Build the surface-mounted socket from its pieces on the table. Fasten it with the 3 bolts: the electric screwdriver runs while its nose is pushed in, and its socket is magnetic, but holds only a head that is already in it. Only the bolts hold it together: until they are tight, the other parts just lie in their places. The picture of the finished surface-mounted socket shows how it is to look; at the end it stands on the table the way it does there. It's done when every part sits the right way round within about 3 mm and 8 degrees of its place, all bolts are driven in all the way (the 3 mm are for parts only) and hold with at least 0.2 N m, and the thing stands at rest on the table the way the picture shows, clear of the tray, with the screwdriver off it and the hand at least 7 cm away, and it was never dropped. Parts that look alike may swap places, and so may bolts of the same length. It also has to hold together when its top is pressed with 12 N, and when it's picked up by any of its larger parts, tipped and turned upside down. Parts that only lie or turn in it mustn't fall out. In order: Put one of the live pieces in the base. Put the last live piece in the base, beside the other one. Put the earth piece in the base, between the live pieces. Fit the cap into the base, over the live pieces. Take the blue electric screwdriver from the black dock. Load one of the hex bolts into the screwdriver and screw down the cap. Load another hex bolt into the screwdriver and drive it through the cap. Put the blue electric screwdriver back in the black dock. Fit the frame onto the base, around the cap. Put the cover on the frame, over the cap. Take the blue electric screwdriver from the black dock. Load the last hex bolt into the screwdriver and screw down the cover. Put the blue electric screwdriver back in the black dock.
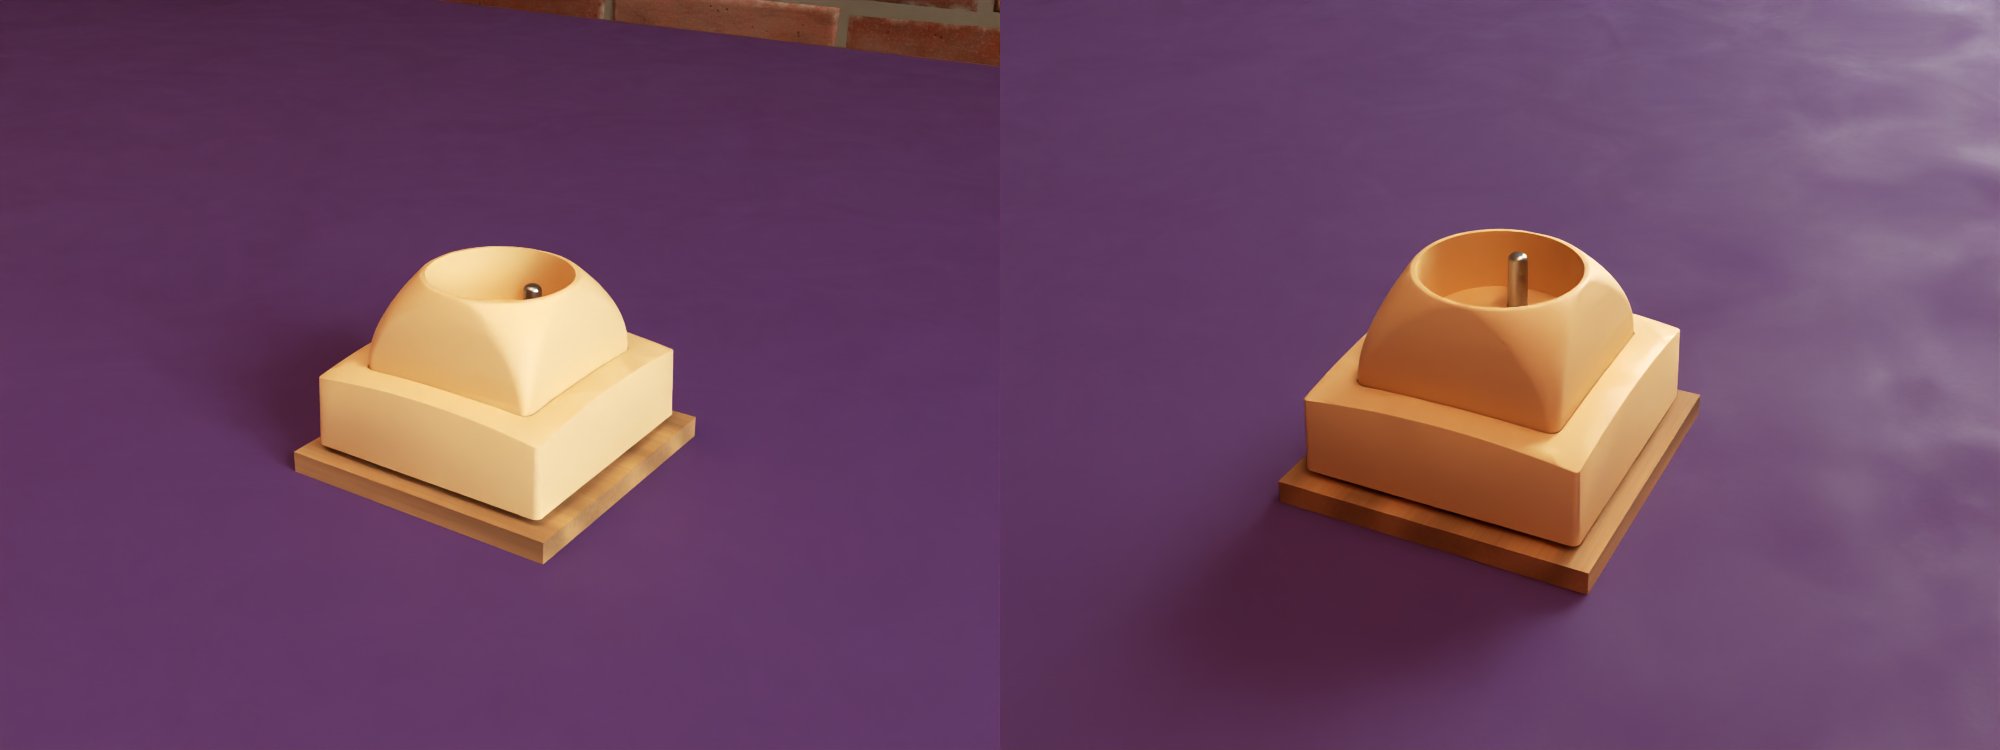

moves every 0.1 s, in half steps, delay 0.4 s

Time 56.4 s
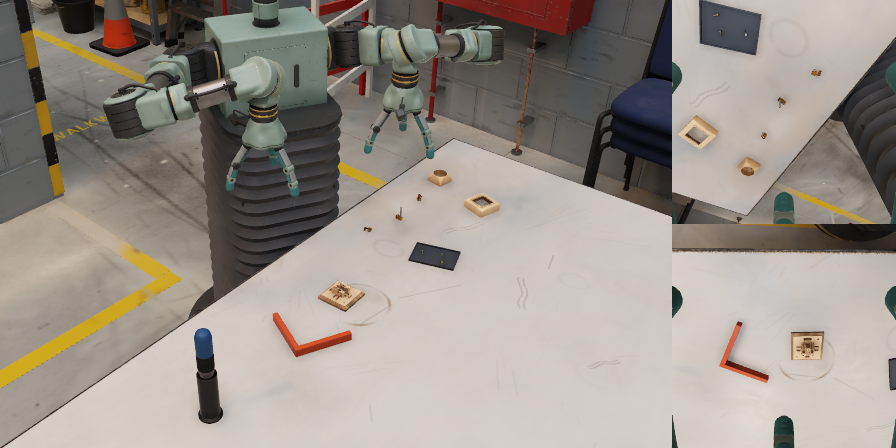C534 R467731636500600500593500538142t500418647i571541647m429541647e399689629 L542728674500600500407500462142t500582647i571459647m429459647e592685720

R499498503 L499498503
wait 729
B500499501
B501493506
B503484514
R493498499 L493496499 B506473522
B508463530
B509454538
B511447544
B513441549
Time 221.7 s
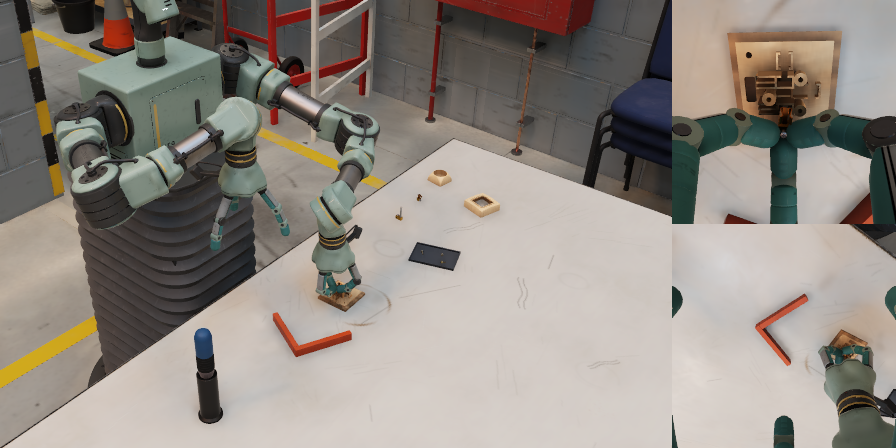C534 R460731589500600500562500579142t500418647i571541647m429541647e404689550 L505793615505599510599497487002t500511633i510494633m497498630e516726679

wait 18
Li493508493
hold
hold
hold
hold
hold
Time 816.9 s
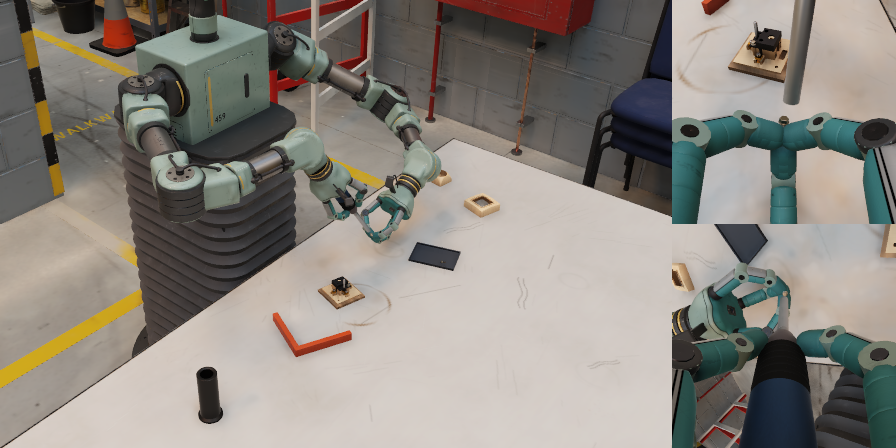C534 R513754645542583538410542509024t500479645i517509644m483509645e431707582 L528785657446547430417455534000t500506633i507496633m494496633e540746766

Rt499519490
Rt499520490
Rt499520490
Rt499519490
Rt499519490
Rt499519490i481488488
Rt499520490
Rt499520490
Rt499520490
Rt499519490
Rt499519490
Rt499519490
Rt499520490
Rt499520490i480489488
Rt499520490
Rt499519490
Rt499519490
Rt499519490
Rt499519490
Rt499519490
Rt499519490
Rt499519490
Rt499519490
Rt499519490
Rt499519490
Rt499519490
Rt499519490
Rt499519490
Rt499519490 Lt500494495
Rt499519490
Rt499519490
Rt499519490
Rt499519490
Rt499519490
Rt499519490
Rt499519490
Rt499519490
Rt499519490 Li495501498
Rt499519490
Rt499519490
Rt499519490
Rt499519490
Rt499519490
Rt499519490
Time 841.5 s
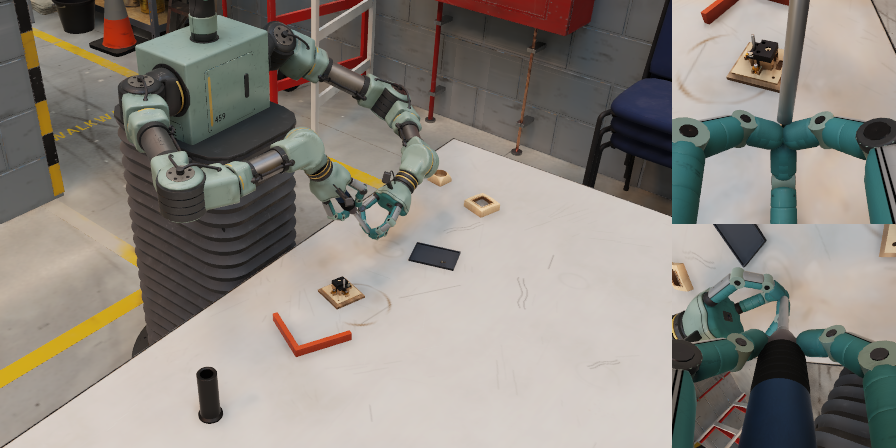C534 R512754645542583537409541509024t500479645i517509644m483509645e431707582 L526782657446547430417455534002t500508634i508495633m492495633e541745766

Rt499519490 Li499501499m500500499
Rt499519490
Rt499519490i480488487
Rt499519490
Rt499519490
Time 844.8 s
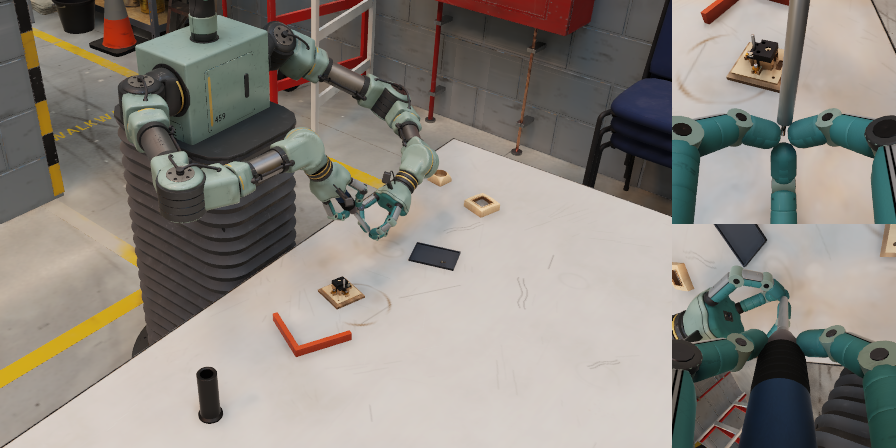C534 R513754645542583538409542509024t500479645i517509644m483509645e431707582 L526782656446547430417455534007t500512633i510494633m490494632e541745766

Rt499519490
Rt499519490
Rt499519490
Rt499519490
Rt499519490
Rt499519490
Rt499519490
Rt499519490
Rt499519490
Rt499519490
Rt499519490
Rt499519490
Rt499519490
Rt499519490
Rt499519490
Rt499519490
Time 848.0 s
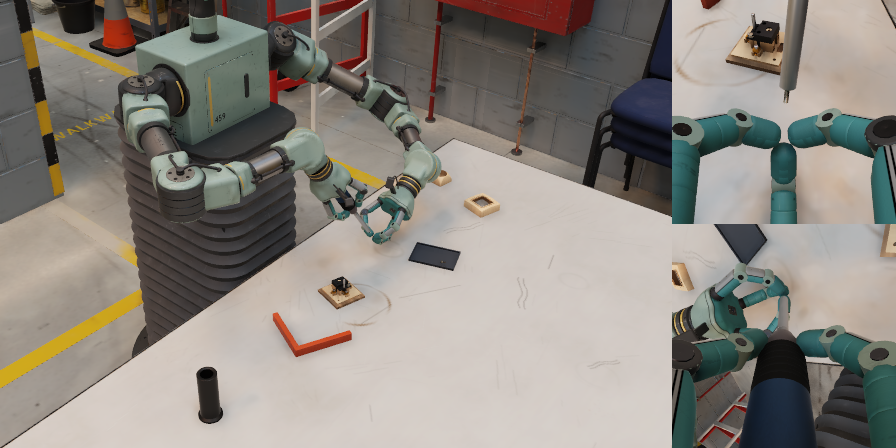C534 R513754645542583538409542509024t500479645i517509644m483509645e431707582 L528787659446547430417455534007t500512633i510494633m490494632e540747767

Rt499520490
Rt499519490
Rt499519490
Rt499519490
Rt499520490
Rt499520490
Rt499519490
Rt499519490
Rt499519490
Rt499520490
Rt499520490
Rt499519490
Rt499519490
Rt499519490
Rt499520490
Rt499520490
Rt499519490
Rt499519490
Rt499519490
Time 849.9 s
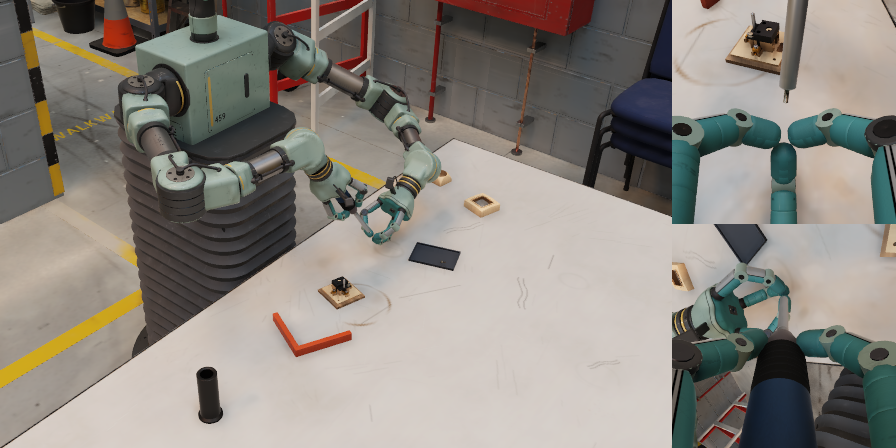C534 R513754645542583538409542509024t500479645i517509644m483509645e431707582 L528787659446547430417455534007t500512633i510494633m490494632e540747767

Rt499520490
Rt499520490
Rt499519490
Rt499519490
Rt499519490
Rt499520490
Rt499520490
Rt499519490
Rt499519490
Rt499519490
Rt499520490
Rt499520490
Rt499520490
Rt499519490
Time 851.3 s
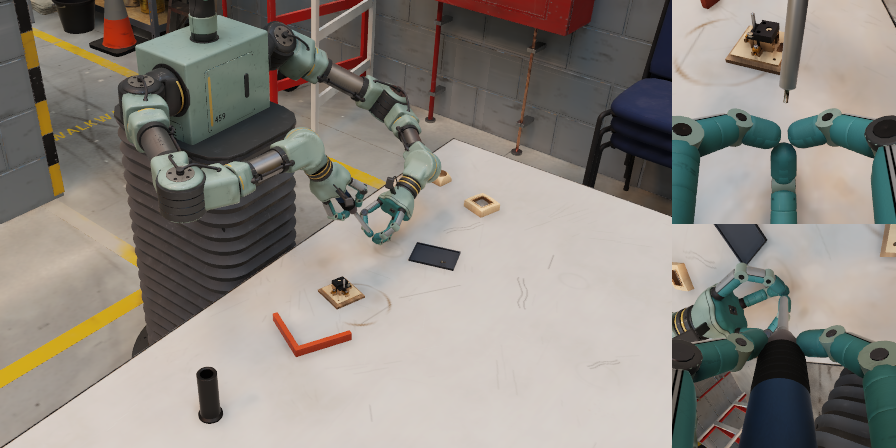C534 R513754645542583538409542509024t500479645i517509644m483509645e431707582 L528787659446547430417455534007t500512633i510494633m490494632e540747767

Rt499519490
Rt499519490
Rt499520490
Rt499520490
Rt499520490
Rt499519490
Rt499519490
Rt499520490m523484484
Rt499520490
Rt499520490
Rt499519490
Rt499519490
Rt499519490
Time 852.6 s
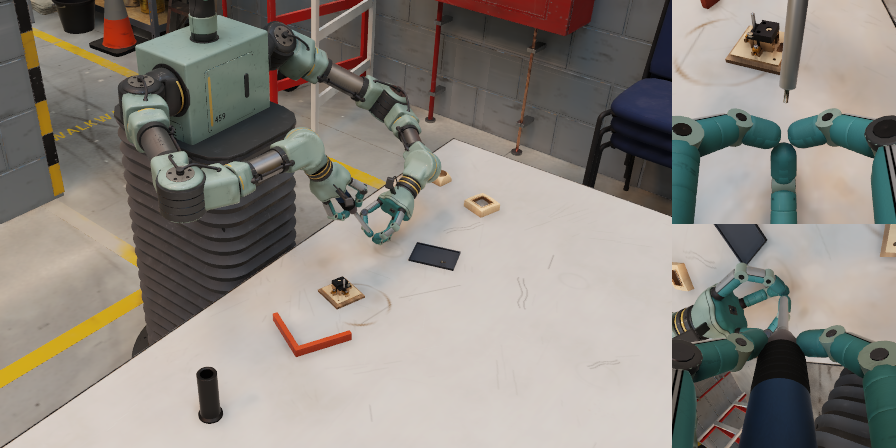C534 R513754645542583538409542509024t500479645i517509644m483509645e431707582 L528787659446547430417455534007t500512633i510494633m490494632e540747767

Rt499520490
R496496495500500503500t499520490
R496494482497500510500t499519490
R498492461490500520500t499519490
R497490431484500535500t499519490
R497488406477500548500t499520490
R496490388474500558500t499520490
R496492388474500558500t499519490
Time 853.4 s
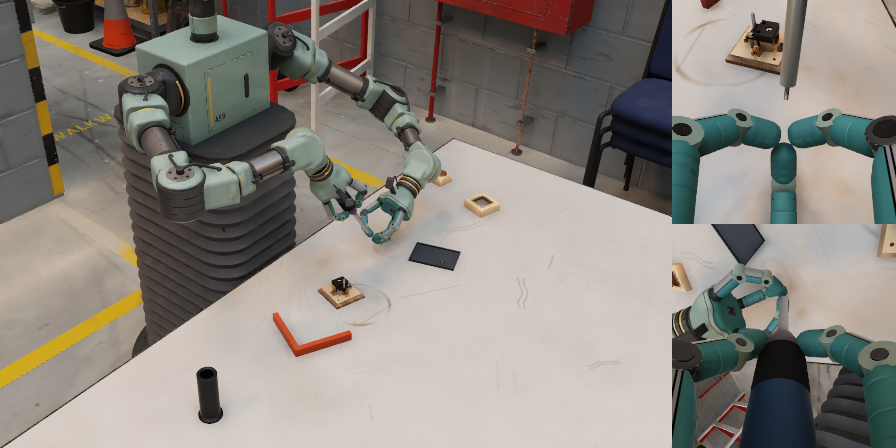C534 R512754644540584537409540509024t500479645i517509644m483510645e431706582 L528787659446547430417455534007t500512633i510494633m490494632e540747767

R497502406477500548500t499519490
R497510431483500536500t499520490
R495516461t499520490
R494516482495500509500t499520490
Rt499520490
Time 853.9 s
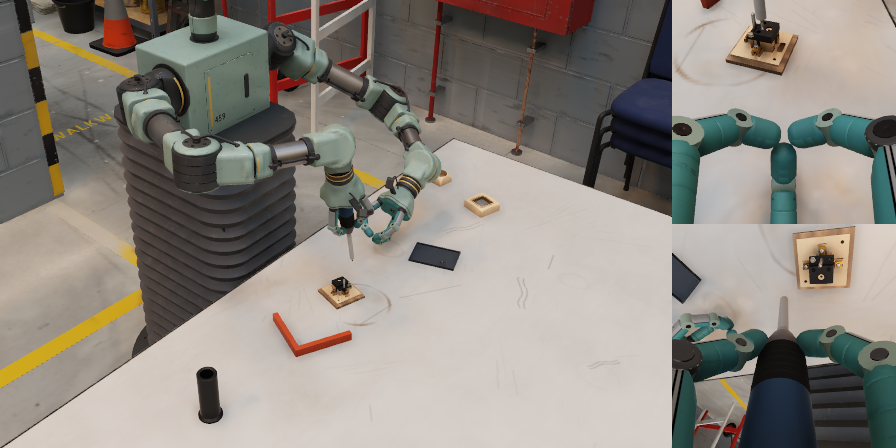C534 R511754623508597523400507505024t500479645i517509644m483509645e440691586 L528787659446547430417456534007t500512633i510494633m490494632e540747767

R496502498t499520490
Rt499520490
Rt499520490
Rt499520490
Rt499520490
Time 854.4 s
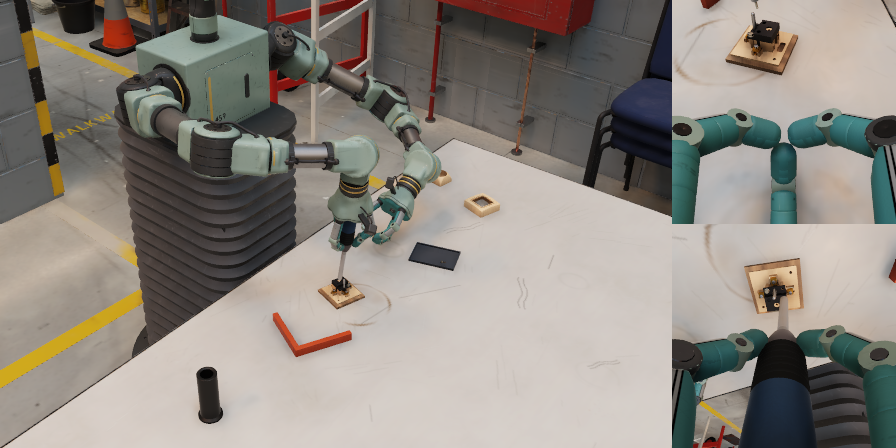C534 R511757614491598516401490505024t500479645i517509644m483509645e447688591 L528787659446547430417455534007t500512633i510494633m490494632e540747767

Rt499520490
Rt499520490
Rt499520490
Rt499520490
Rt499520490
Rt499520490
Rt499520490
Rt499520490
Rt499520490
Rt499520490
Rt499520490
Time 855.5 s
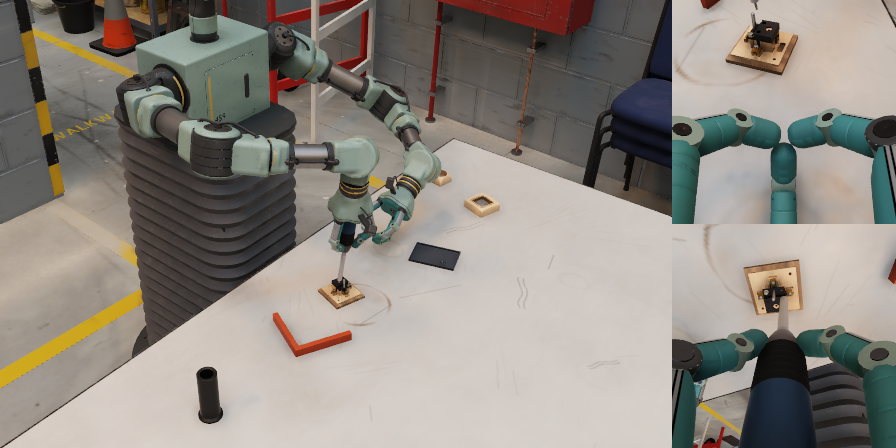C534 R511757614491598516401490505024t500479645i517509644m483509645e447689591 L528787659446547430417455534007t500512633i510494633m490494632e540747767

Rt499520490
Rt499520490
Rt499520490
Rt499520490
Rt499520490
Rt499520490
Rt499520490
Rt499520490
Rt499520490
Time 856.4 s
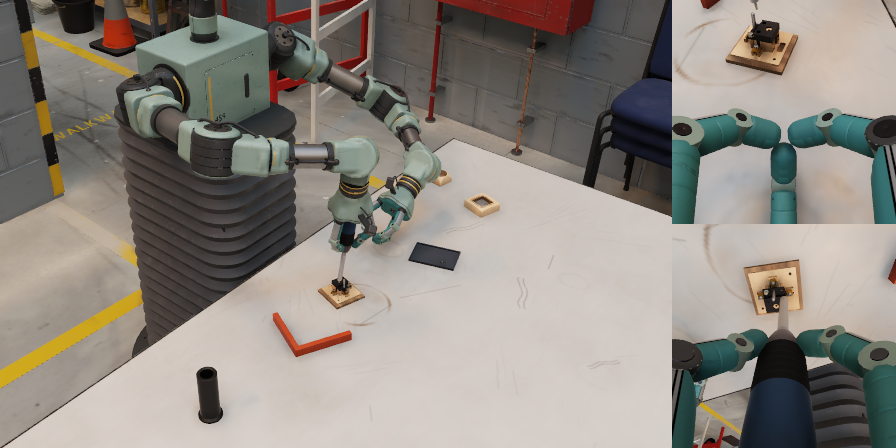C534 R511757614491598516401490505024t500479645i517509644m483509645e447689591 L528787659446547430417455534007t500512633i510494633m490494632e540747767

Rt499520490
Rt499520490
Rt499520490
Rt499520490i480487487
Rt499520490
Rt499520490
Rt499520490
Rt499520490
Rt499520490
Rt499520490i479488487
Rt499520490
Rt499520490
Rt499520490
Rt499520490
Rt499520490
Rt499520490
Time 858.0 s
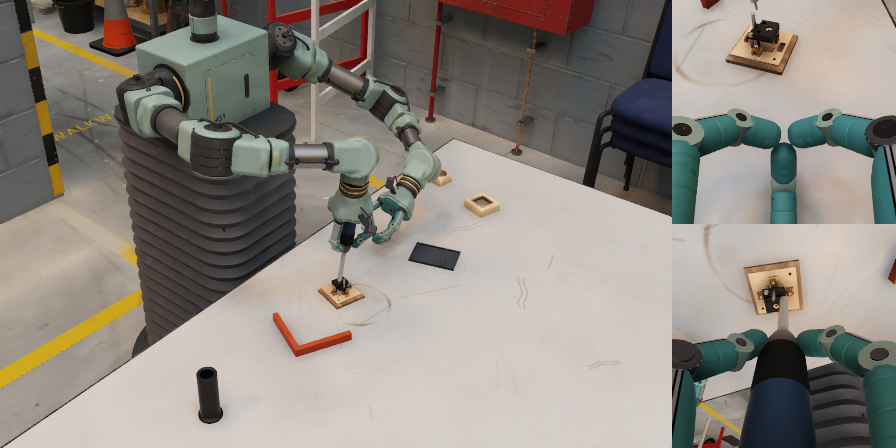C534 R511757614491598516401490505024t500479645i517509644m483509645e447689591 L528787659446547430417455534007t500512633i510494633m490494632e540747767

Rt499520490
Rt499520490
Rt499520490
Rt499520490
Rt499520490
Rt499520490
Rt499520490
Rt499520490
Rt499520490
Rt499520490
Rt499520490
R498500501t499520490
R498504501t499520490
R498508504t499520490
R498508504t499520490
R498508504t499520490
R498508504t499520490
R498506504t499520490
R497504502t499520490
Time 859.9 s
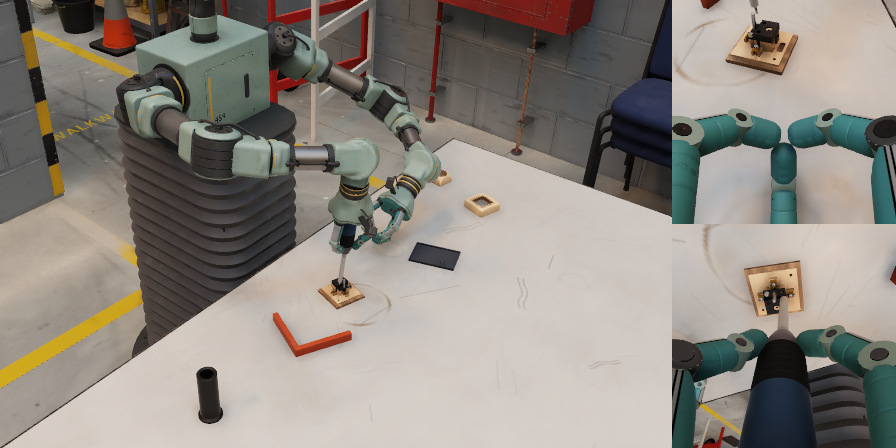C534 R511759614491598516401490505024t500479645i517509644m483509645e447689591 L528787659446547430417455534007t500512633i510494633m490494632e540747767

R498502501t499520490
R497502500t499520490
Rt499520490
Rt499520490
Rt499520490
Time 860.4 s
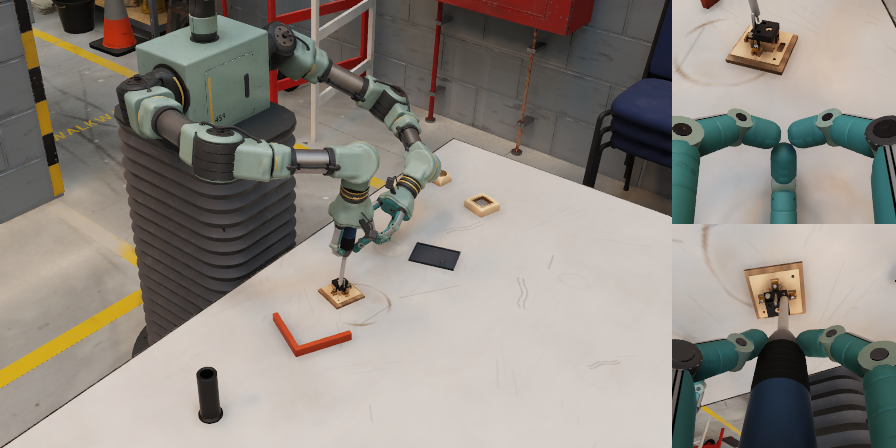C534 R511761615491598516401490505024t500479645i517509644m483509645e448691591 L528787659446547430417455534007t500512633i510494633m490494632e540747767

Rt499520490
Rt499520490
Rt499520490
Rt499520490
Rt499520490
Rt499520490
Rt499520490
Rt499520490
Rt499520490
Rt499520490
Rt499520490
Rt499520490
Rt499520490
Rt499520490
Rt499520490
Rt499520490
Rt499520490
Rt499520490
Rt499520490
Rt499520490
Rt499520490
Rt499520490
Rt499520490
Rt499520490
Rt499520490
Rt499520490
Rt499520490
Rt499520490
Rt499520490
Rt499520490
Rt499520490
Rt499520490
Rt499520490
Rt499520490
Rt499520490
Rt499520490
Rt499520490
Rt499520490
Rt499520490
Rt499520490
Rt499520490
Rt499520490
Rt499520490
Rt499520490
Rt499520490
Rt499520490
Rt499520490
Rt499520490
Rt499520490
Rt499520490
Rt499520490
Rt499520490
Rt499520490
R497498500502500499500t499520490
Rt499520490
R497500500t499520490
Rt499520490
Rt499520490
R497496502t499520490
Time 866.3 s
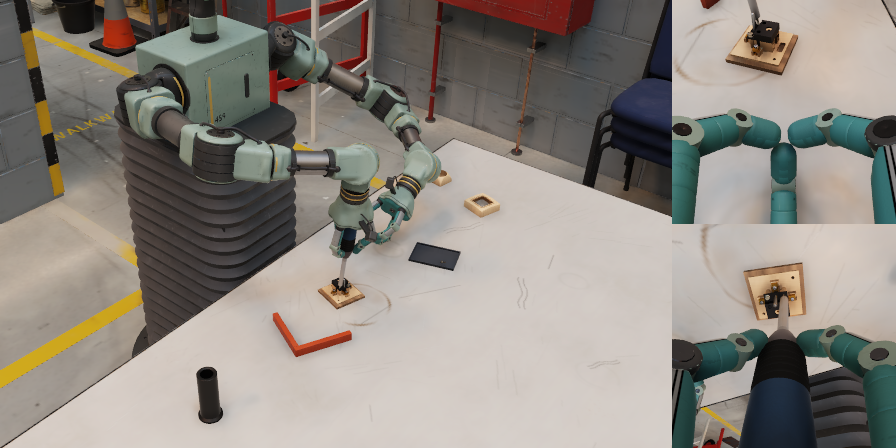C534 R511762615491598516401490505024t500479645i517509644m483509645e448691591 L528787659446547430417455534007t500512633i510494633m490494632e540747767

Rt499520490
Rt499520490
Rt499520490
Rt499520490
Rt499520490
Rt499520490
R497496500t499520490
R499496498t499520490
R499498496t499520490
R499498496t499520490
R499498496t499520490
R500496497t499520490
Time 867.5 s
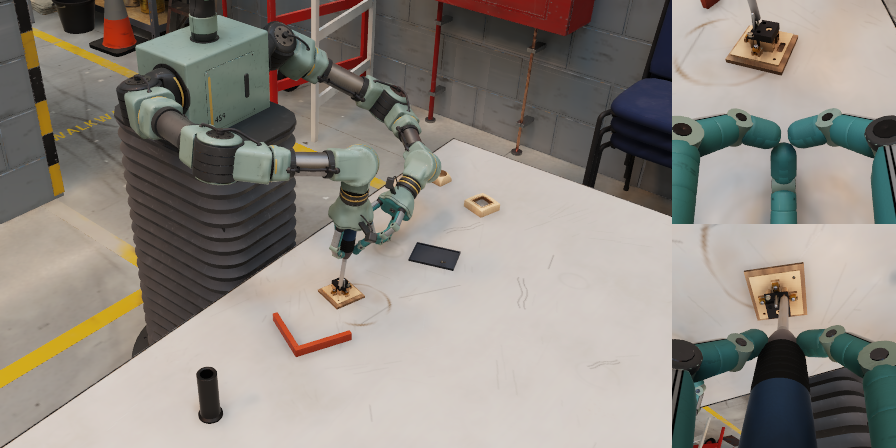C534 R511762615492598516401491505024t500479645i517509644m483509645e447692591 L528787659446547430417455534007t500512633i510494633m490494632e540747767

R500496497t499520490
R502498496t499520490
Rt499520490
R499498496t499520490
Rt499520490
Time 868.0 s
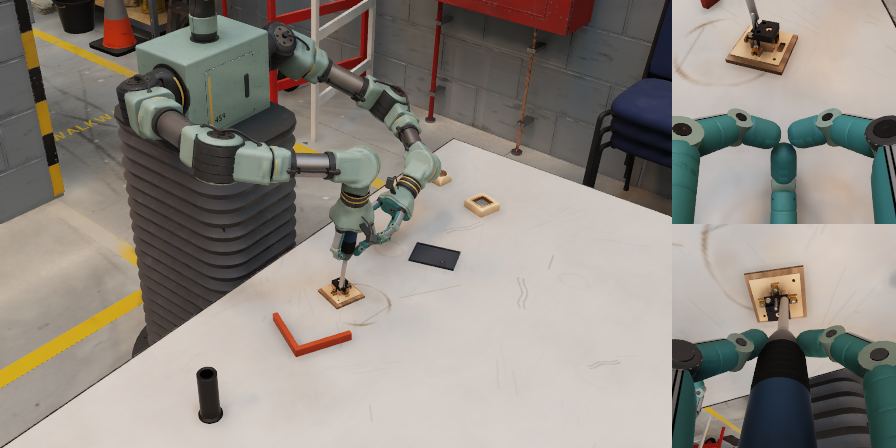C534 R512762614491598517401490505024t500479645i517509644m483509645e448692591 L528787659446547430417455534007t500512633i510494633m490494632e540747767

R499498498t499520490
R495496504496500498500t499520490
R490494510492500493500m522484484
R487492515488500491500
R484492518488500491500
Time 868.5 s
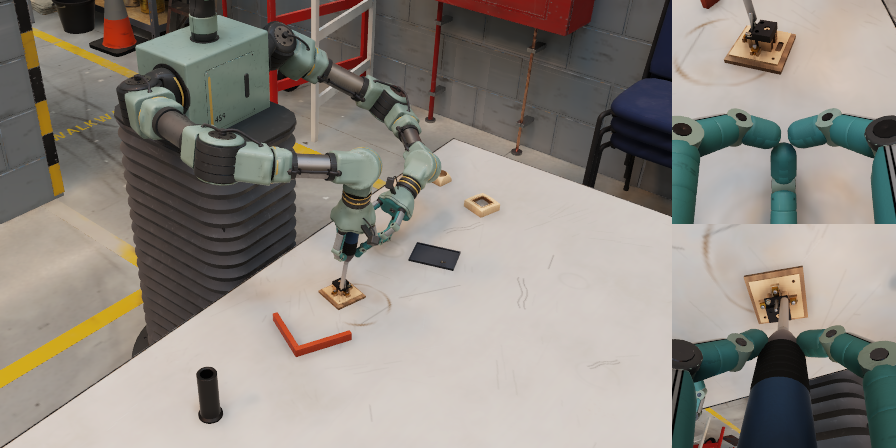C534 R512763613491598517401490505024t500479645i517509644m483509645e448692591 L528787659446547430417455534007t500512633i510494633m490494632e540747767

R485494520488500491500i480487487
R485494520488500491500
R485496520488500491500
R485496520489500493500
R487496515492500493500i479488487
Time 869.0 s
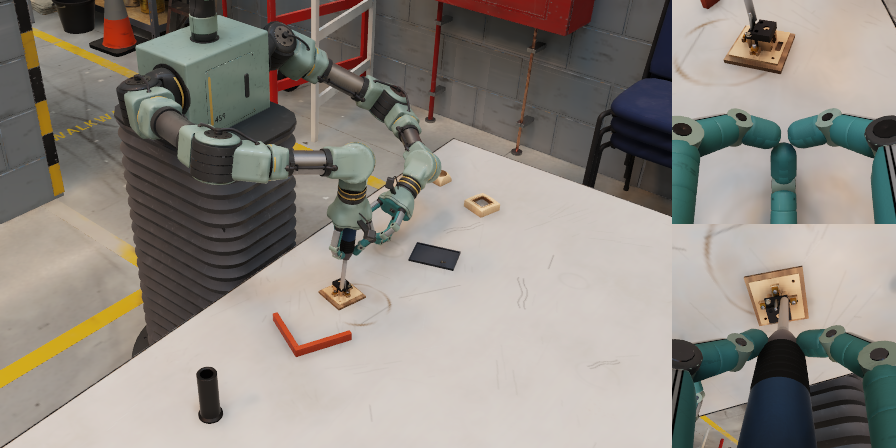C534 R511763615495599511400495506024t500479645i517509644m483509645e446691590 L528787659446547430417455534007t500512633i510494633m490494632e540747767

Rt499520489
hold
hold
R497498500
hold
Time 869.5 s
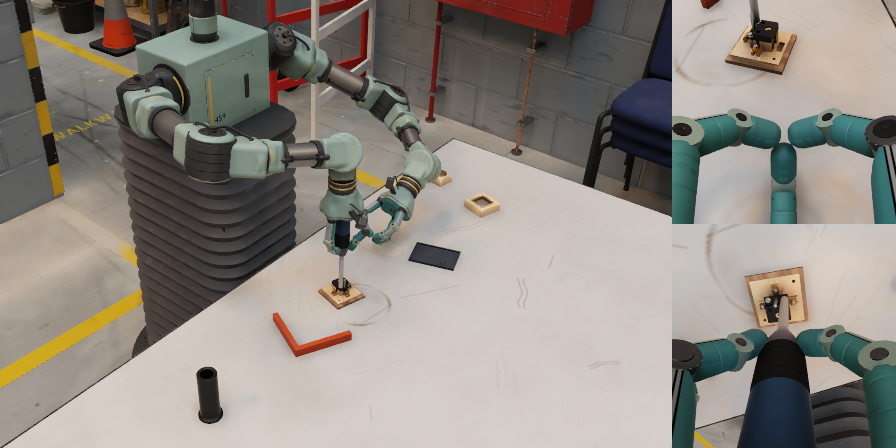C534 R508763619501600502400501506024t500479645i517509644m483509645e444690589 L528787659446547430417455534007t500512633i510494633m490494632e540747767

hold
hold
hold
hold
hold
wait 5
